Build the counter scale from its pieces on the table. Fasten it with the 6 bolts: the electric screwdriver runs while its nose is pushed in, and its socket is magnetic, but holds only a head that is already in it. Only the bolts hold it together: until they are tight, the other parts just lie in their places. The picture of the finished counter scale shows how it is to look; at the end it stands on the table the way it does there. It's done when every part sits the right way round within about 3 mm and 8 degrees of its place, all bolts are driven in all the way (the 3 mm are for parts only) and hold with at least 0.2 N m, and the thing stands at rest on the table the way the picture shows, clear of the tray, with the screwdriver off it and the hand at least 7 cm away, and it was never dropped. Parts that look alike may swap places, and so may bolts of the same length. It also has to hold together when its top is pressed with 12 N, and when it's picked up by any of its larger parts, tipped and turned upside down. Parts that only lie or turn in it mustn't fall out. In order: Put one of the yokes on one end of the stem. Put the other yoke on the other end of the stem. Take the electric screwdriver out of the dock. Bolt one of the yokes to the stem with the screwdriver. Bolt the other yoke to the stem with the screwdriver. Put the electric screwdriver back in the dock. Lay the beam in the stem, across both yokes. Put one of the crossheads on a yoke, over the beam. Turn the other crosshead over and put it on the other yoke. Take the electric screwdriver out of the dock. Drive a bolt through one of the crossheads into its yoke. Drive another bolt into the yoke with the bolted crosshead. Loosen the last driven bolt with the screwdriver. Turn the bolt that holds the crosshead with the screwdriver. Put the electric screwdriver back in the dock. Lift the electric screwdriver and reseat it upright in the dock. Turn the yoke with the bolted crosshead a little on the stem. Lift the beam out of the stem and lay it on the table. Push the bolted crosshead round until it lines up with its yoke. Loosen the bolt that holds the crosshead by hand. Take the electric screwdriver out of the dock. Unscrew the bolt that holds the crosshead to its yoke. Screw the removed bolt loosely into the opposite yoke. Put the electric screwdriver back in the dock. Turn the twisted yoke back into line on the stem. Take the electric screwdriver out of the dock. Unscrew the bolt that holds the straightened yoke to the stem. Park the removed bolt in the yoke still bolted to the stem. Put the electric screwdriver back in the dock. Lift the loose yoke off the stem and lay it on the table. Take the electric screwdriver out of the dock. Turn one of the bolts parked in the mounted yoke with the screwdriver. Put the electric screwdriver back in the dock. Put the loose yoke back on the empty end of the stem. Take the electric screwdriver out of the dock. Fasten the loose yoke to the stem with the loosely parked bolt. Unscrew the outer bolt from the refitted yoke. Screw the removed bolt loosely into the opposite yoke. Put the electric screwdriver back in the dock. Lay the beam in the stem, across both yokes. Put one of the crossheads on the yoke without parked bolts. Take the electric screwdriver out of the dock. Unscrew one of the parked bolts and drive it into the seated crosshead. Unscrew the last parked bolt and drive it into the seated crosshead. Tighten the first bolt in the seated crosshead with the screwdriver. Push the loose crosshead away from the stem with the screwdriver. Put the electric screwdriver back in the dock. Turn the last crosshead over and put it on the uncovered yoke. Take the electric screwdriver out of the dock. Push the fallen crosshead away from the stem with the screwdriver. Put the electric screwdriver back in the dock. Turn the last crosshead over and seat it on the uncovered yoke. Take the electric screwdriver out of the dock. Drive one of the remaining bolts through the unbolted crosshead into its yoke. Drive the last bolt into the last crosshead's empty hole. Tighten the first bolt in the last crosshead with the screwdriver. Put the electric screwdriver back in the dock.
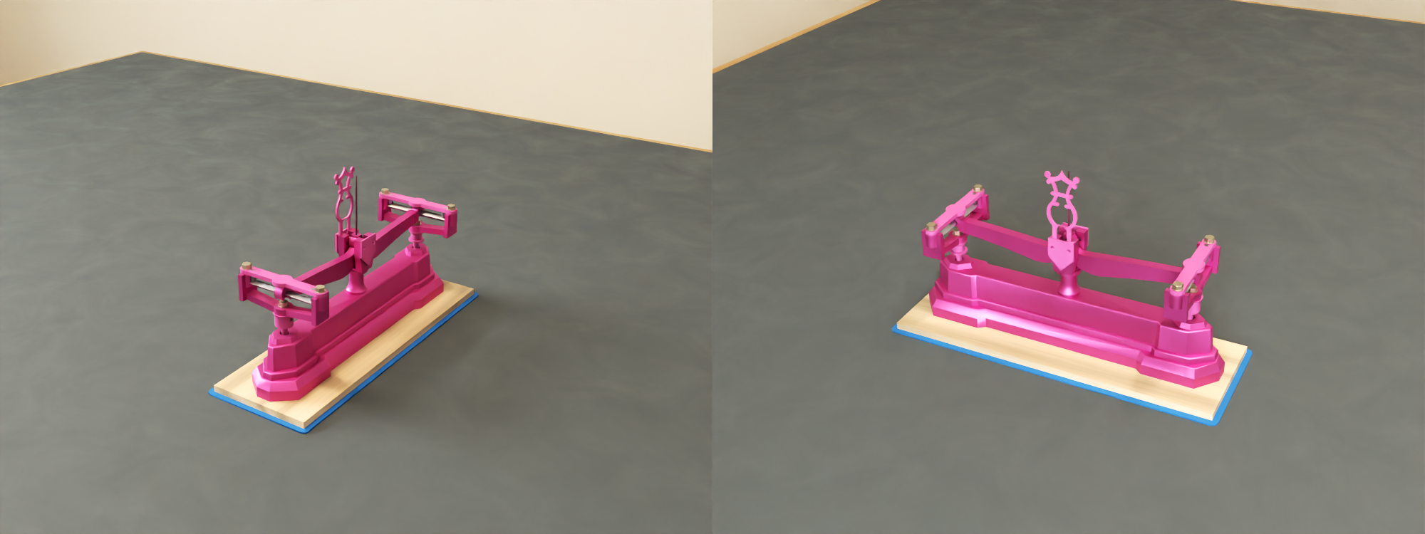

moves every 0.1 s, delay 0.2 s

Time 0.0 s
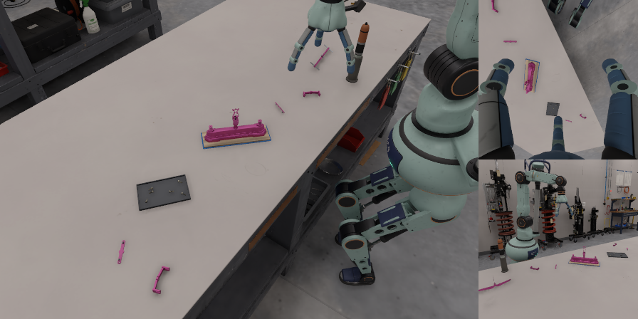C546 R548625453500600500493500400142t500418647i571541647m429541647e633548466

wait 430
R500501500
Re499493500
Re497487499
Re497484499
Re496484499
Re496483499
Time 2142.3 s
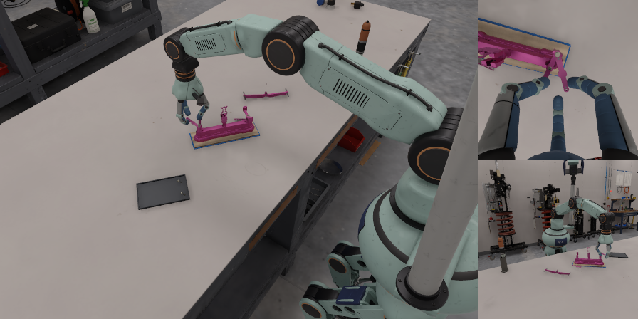C546 R458692476500600499400500497033t500476647i521513647m480512646e527604430

hold
hold
Ri499498499
Rt500499500
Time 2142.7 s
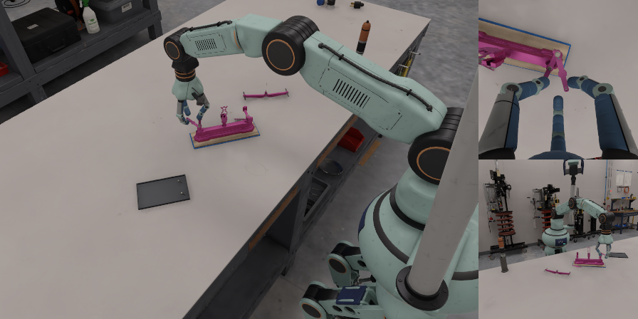C546 R458692476500600499400500497033t500475647i521513647m480512646e527604430

hold
hold
hold
Ri499498500
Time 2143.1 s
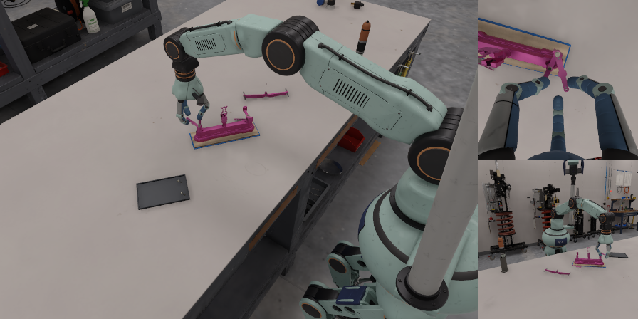C546 R458692476500600499400500497033t500475647i521512646m480512646e527604430

hold
Rt500500501
hold
hold
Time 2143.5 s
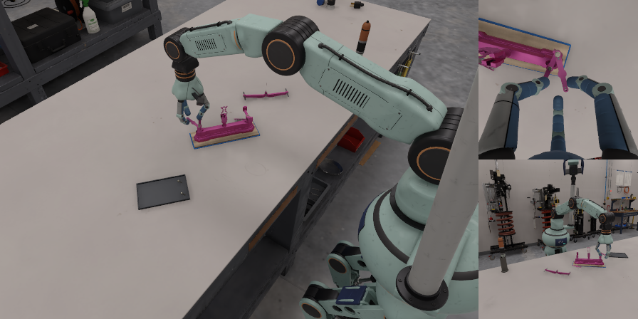C546 R458692476500600499400500497032t500475647i521512647m480512646e527604430

hold
Rt500500499
hold
Ri499499499
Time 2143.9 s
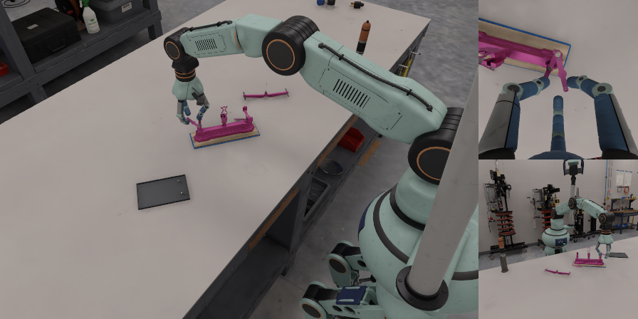C546 R458692476500600499400500497032t500476647i521512647m480512646e527604430

hold
hold
R500500501
R500500501501501500500i499500500
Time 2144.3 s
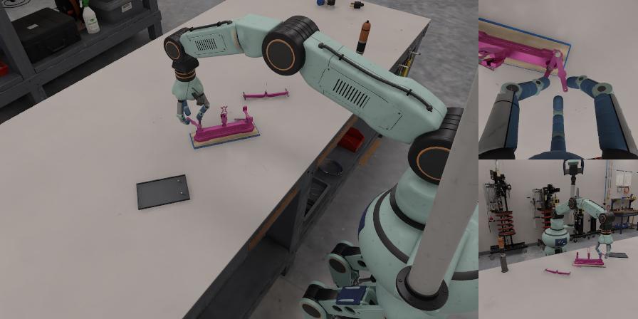C546 R458692476500600499400500497032t500476646i521511646m480512646e527604430

hold
hold
R501500502500501500500t500500501
hold
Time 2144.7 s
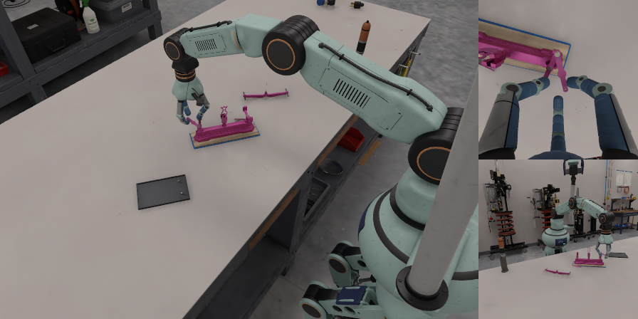C546 R458692476500600500400500498032t500476646i521512646m480512646e527604429

hold
R500500501
Rt500499500
R500500501500500500500
